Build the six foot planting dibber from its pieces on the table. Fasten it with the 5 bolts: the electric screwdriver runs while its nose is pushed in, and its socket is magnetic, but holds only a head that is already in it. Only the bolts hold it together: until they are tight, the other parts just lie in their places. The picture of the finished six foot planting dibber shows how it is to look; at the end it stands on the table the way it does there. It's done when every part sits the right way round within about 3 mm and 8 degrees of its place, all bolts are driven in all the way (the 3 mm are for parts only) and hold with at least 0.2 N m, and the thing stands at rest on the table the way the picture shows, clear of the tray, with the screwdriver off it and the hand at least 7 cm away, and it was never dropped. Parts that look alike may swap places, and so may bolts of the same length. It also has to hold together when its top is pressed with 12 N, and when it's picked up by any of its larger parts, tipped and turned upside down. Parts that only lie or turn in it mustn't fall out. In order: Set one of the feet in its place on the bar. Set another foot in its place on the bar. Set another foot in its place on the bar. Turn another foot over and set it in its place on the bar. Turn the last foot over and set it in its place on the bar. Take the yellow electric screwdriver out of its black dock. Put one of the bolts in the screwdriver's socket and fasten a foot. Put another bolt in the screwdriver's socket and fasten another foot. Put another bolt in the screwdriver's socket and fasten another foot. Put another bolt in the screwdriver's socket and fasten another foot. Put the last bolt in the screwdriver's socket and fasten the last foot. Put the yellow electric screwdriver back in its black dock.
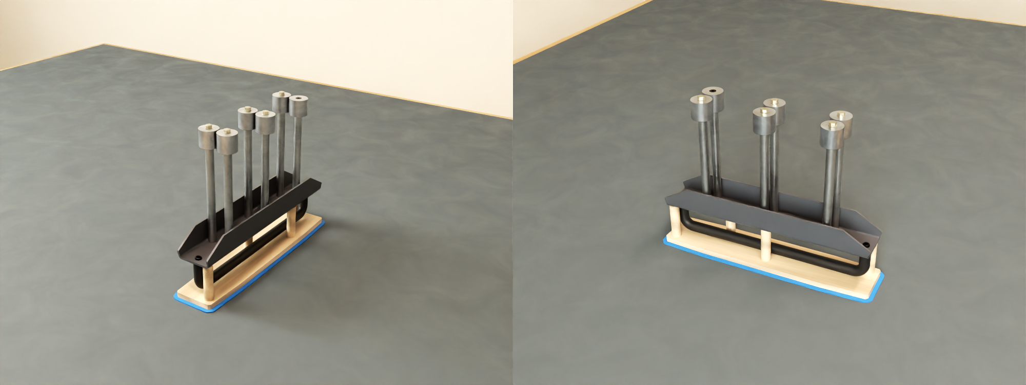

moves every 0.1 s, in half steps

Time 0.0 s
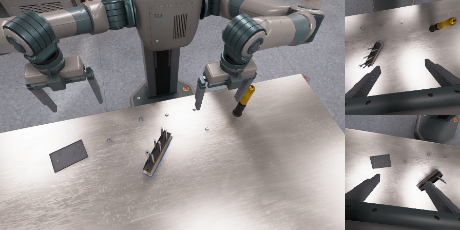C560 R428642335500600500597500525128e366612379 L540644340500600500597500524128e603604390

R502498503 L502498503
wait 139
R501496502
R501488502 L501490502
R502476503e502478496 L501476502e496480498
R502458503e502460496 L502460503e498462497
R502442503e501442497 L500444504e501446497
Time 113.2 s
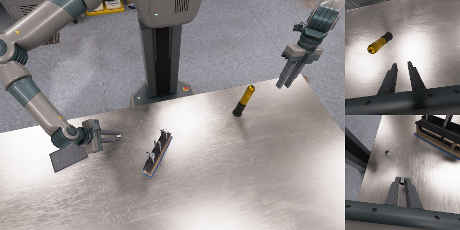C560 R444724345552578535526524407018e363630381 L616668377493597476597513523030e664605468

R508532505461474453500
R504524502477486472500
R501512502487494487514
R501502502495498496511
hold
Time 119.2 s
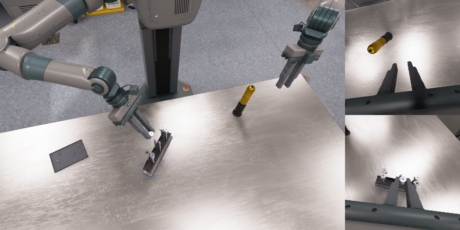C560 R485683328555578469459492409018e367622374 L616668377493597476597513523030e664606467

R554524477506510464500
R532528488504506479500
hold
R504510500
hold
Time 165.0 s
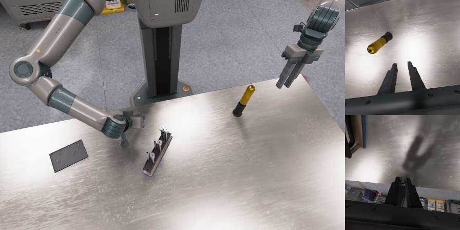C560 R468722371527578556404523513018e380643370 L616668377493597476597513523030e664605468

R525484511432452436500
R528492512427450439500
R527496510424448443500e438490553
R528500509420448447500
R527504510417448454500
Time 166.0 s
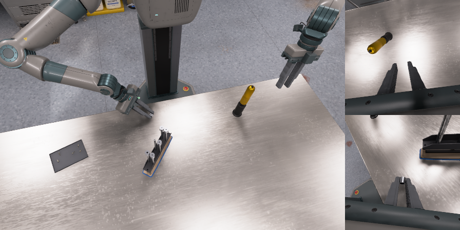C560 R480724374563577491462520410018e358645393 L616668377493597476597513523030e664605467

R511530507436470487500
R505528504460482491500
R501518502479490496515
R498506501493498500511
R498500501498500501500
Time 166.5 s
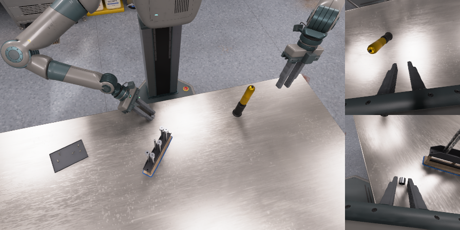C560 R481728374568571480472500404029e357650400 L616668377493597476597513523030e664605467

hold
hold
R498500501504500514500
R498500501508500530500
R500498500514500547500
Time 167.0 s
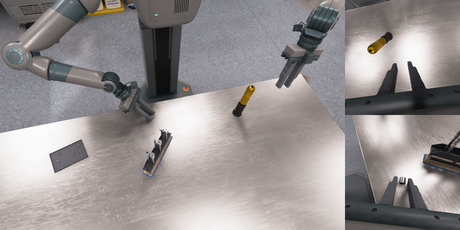C560 R481728374561577482472500404029e358651397 L616668377493597476597513523030e664605467

R500498500518500562500
R499496503523500575500
R496496505524500584500e665520358
R495496503525498590500
R495496503526498591500
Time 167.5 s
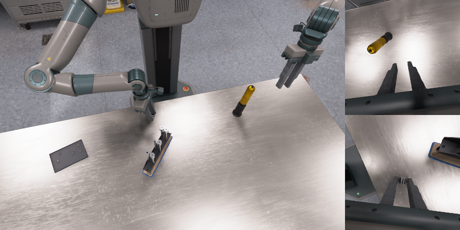C560 R481728374512599497472500404029e384655373 L616668377493597476597513523030e664605467

R497496502527498593500e723498387
R496494505526500591500e723472398
R495494503524500588500e718446413
R492494502521500583500e706434432
R491494501519500572500e685438456
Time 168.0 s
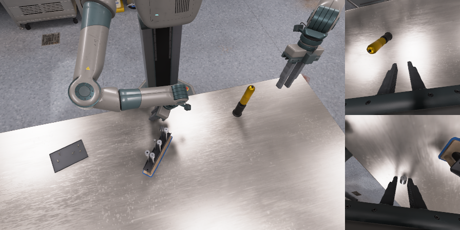C560 R480728375451586515472501404029e428649353 L617668377493597476597513523030e664605467

R494496501516500563500e661450477
R496496500511500542500
R497498499506500522471e562484498
hold
hold
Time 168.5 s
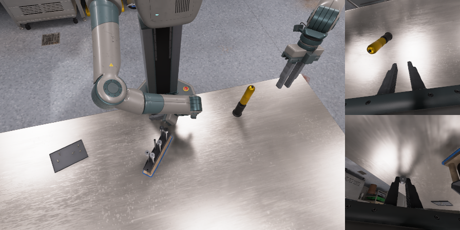C560 R479728375432570520472501404018e450643350 L616668377493597476597513523030e664605467

hold
hold
hold
hold
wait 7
R498492501499500498500
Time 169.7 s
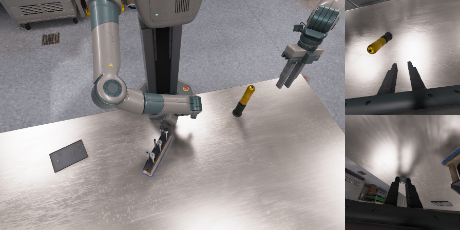C560 R479728375432571520472501404018e450643350 L616668377493597476597513523030e664605467

R498470497497500495500e493466488
R501444486496500486500
R502418464491500468500
R505404446487502450500
R508402435482502434500
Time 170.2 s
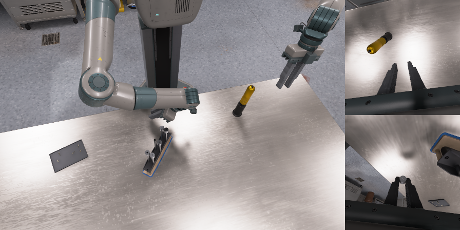C560 R480717370444581516472500404018e440630346 L617668377492597476596513523030e664605467

R510406434481500428500
R509412437478500427500
R509414441478500427500
R507416445480500426500e321462555
R506418443479500424500
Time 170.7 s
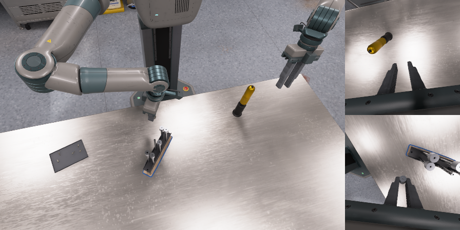C560 R482698356493600502472500404018e403616350 L616668377492597476596513523030e664605468

R507420440479500424500
R508422435479500424500
R513434423479500424500e364514597
R514452410480500426500
R515476403480500435500
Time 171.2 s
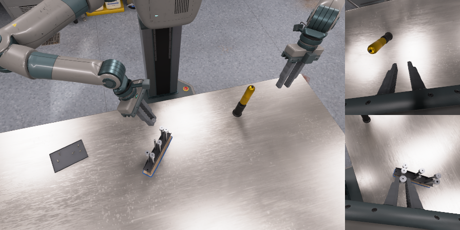C560 R485683342546588488473501404018e372617369 L616668377493597476597513523030e664605468

R512500407483502447500
R508520430487502461500
R506528455492502475500
R502524480
R500512493
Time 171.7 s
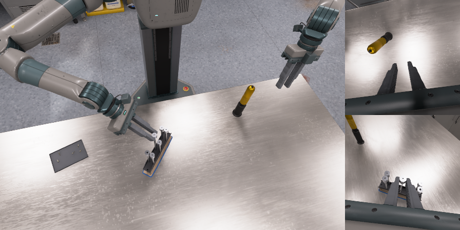C560 R487686328568571481472500404018e365624376 L616668377493597476597513523030e664605467

hold
hold
hold
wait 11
R499502503
R499506503
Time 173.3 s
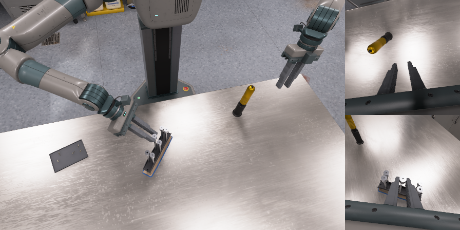C560 R487687327568571480472500404018e365624376 L616668377493597476597513523030e664605467

R499512503
R499512503
R498514501
R498514501
R498514501e503500498
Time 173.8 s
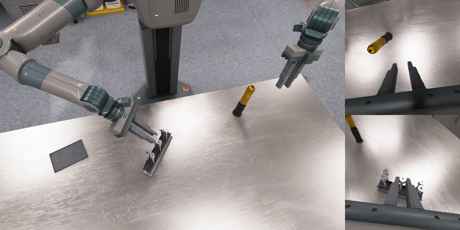C560 R487689327568571481472500404018e365625376 L616668377493597476597513523030e664605467

R499512503
R499510503
R499512503
R499512503
R499512503
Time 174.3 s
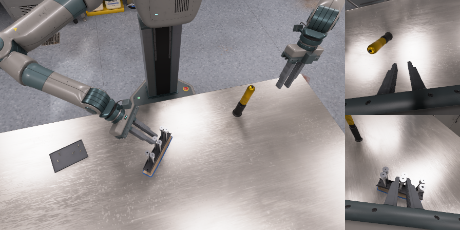C560 R487692327568571480472500404018e366626376 L616668377493597476597513523030e664604468

R499508503
R498506501
R498504501
R498506501
R499504503
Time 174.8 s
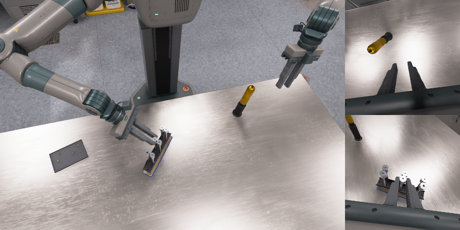C560 R487694328568571481472500404018e366627376 L616668377493597476597513523030e664604468

R499504503
R499504503
R499504503
R498504501
R498504501
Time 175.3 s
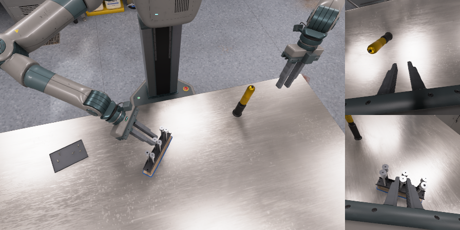C560 R487695328568571480472500404018e366627376 L616668377493597476597513523030e664604468

R498506501
R498498501
hold
hold
hold
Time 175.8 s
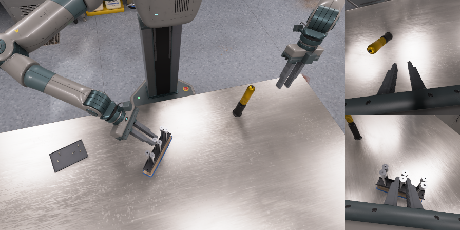C560 R487695328568571481472500404018e366627376 L616668377493597476597513523030e664604467

hold
hold
hold
hold
hold
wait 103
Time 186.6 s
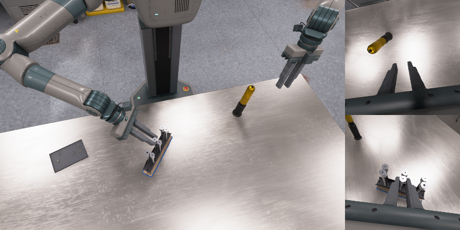C560 R487695328568571480472500404018e366627376 L616668377493597476597513523030e664604468

hold
hold
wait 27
R499498503499500498514
R499498503499500498512
hold
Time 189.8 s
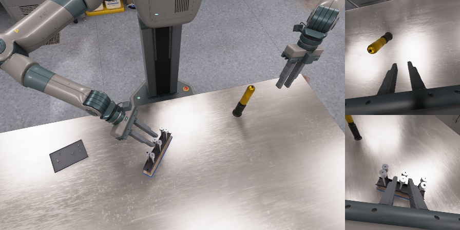C560 R487695328568570480472500404030e366627376 L616668377493597476597513523030e664604468

hold
L498496501
R497492502 L495476503500496500500
R493484504 L487454501502490499500
R487472505 L453450500508472498500
R481462507 L417462498513452495500
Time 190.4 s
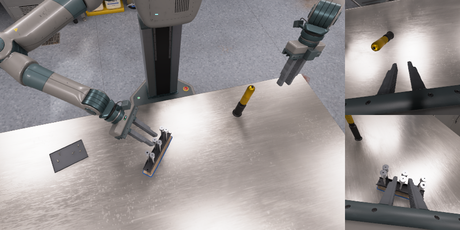C560 R486693328568570480472500404030e365626377 L614663377494597477595512529030e663603465

R476454507503502501500 L390478495517432493500
R473450505505504501500 L384488496516422488530e449464335
R454452504514512504500 L386504500513414487500
R424458505523520507500 L395522504511410484500
R396466508531532509500 L404546506508406482500
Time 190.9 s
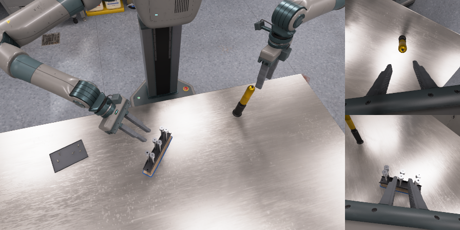C560 R478684329566573481466506406030e359621382 L591662376512599489566500575060e653597432

R378480509539542512500e454460553 L414570507503402477500
R369496510546550515500 L422590506498402473500e396530355
R370514507550556517500 L437604503494404471500e390526370
R373530505549562520500e477482532 L450608502493414472500e398532391
R379546507548568523500 L461598500490430476500
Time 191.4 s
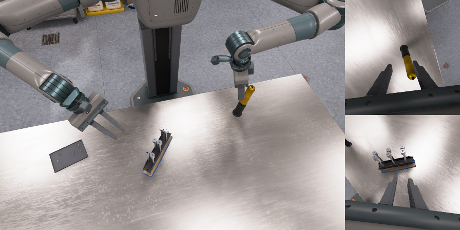C560 R451684330551584485434528430030e351615393 L576680377534594505501494600060e631601403

R383558506546574524504 L470584501491450480500
R388568508543576526500 L481572504493468488500
R392570506539578526500 L490550503494482494500
R396570505535580528500 L496528505496490498500
R398570504531580528500
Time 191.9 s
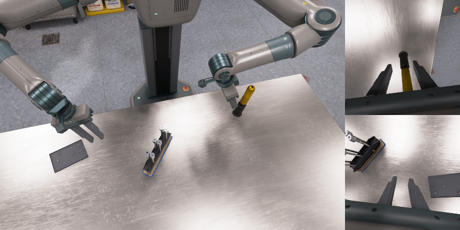C560 R427698331529595491405528486034e349614396 L571694377541591511476499597060e622610394

R398572504526576529500
R397574503521572527500
R396576501518568527500e509512488
R401572498513560522500
R413564498509548520500
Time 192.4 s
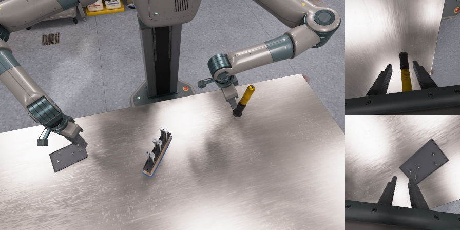C560 R405714330508600498408508539034e350617394 L571694377541591510475500597060e621610394

R432554499505534516500
R454548501502522511500
R476536503500512507500
R490522503
R497506502499502503500
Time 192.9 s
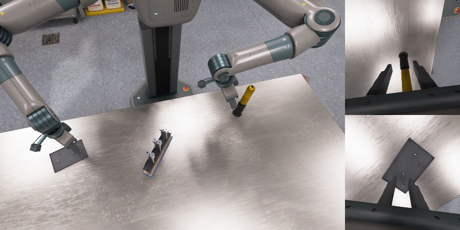C560 R395724330500600500416500554034e351620393 L571695377541591510475500597060e622610394

R499500503
hold
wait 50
L505502501
L520512507
L539524512
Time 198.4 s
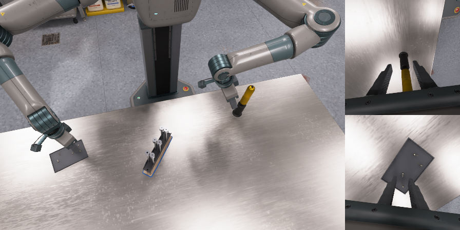C560 R395725330500600500416500555034e351620393 L572695377541591510475500597060e622610395

L560534518
L572538520
L573534522
L566526521
L555518519
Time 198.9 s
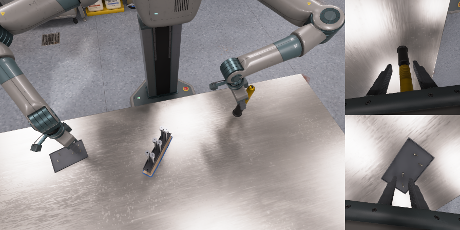C560 R395724330500600500416500555034e351620393 L585702380541591510475500597060e632614404

L544512516
L535508512e519496521
L527504510
L517502506
hold
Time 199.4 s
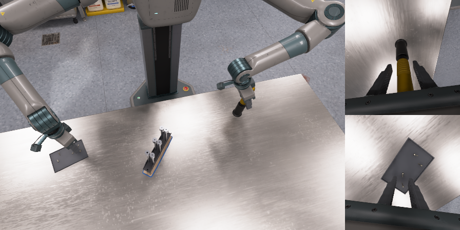C560 R395725330500600500416500555034e351620393 L592704382541591510475500597060e637613409

hold
L501498502500500500460
L501498502500500500460
L501498502500500500460
L503500498499500498467
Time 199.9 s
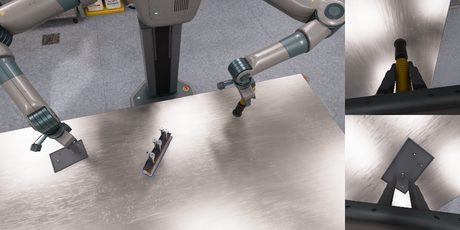C560 R395725330500600500416500555034e351620393 L592704383541591511475499597033e637613409

hold
hold
L503500498498500501500
hold
hold
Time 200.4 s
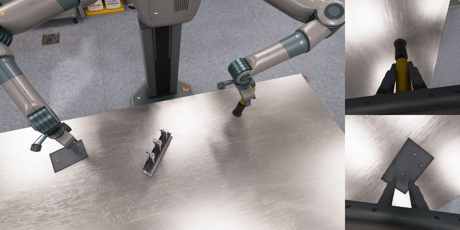C560 R395725330500600500416500555034e351620393 L592704383541591512476499597033e637613409

hold
hold
hold
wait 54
R501500502500498500475
R500504500500496500500
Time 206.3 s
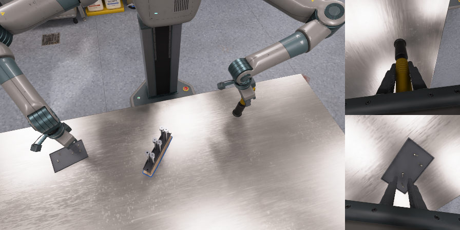C560 R395725330500600500416500554013e351620393 L592704383540591512476499597033e637613409

R497508499500494500500
R497510499500492500500
R496512500
R500512500
R503512501
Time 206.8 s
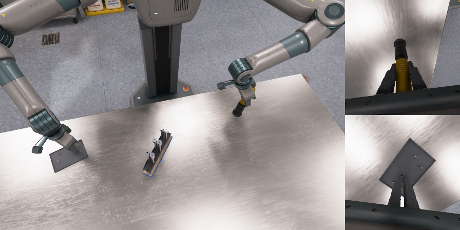C560 R394728330500600500414500551008e352621392 L592704383540591512476499597033e637613409

R504510502
R502508503
R501504502
R501504502
R501504502
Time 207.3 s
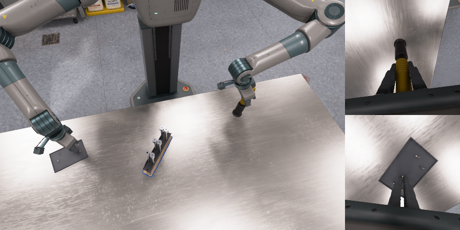C560 R395729330500600500414500551008e352621392 L592704383540591512476499597033e637613409

hold
R501502502
hold
R501502502
hold
R501498502 L501500502500500500500
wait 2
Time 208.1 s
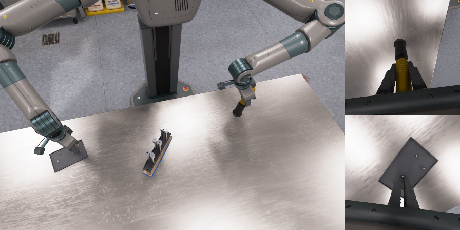C560 R395730330500600500414500551008e352622392 L592704383540591512476498597033e637613409

hold
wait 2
R501498502500500500503
R500498500500500500503
R503498501500500500497
hold
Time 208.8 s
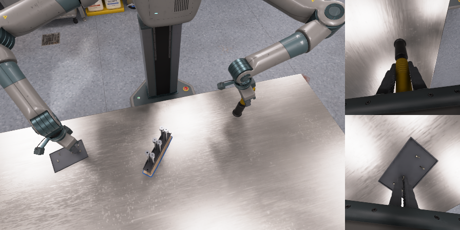C560 R395730330500600500414500551005e352622392 L592704383540591512476498597033e637613409

R501498502
R500498500
R499498498
R497496495
R497498495
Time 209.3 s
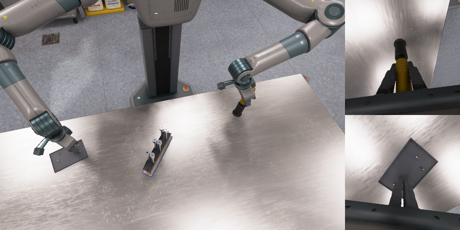C560 R394730329500600500414500551005e353622392 L592704383540591512476498597033e637613409

R498498497
R500498500500498500495
hold
hold
hold
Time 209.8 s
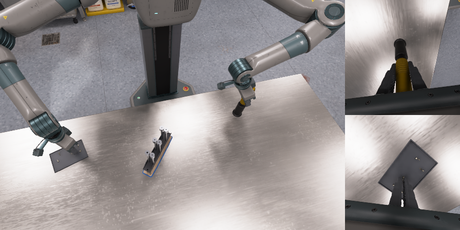C560 R394730329500600500414500550005e353622391 L592704383540591512476498597033e637613409

hold
hold
hold
hold
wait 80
R505486504499498498500 L501488502
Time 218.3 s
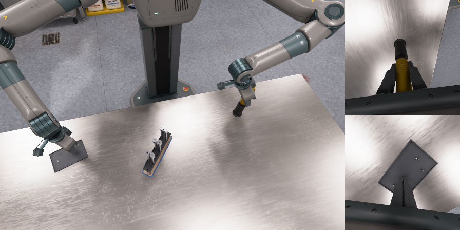C560 R394730329500600500414500550002e353622391 L592704383540591512476498597033e637613409

R511464507499494494500 L500462504
R528438509498480485500 L500426504
R550416510499458470500 L500392504
R571406509496438458500 L501372502500502500500
R579406507491426450500 L497362495502508503500e506412510
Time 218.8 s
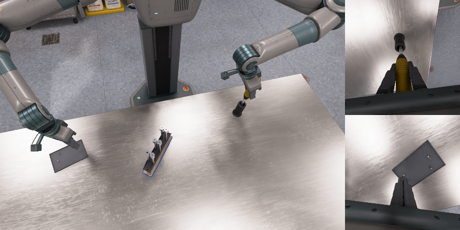C560 R402716330517599501405516527002e349618396 L592687383540591511476499597033e639605411

R579414504484424445500 L485364486503518505500e493390504
R575424502477424442500 L469372474503526510500e481390495
R573434501472424440500 L446388464504534511500
R571438502464426440500 L426402453504542511500
R572444504457430439500 L411420448503546512500
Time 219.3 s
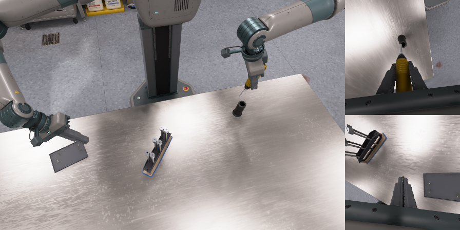C560 R418701331555584504421553469002e347616400 L583663376535593505499495600033e636585409

R572444504453436440500 L402432444503550512500e441462451
R574442503447440438500 L394444442501552513500
R576442499443444439500 L388458441501556513500
R583446500438448439500 L382470437500560512500e427488443
R590448498434454439500 L376480436499562510500
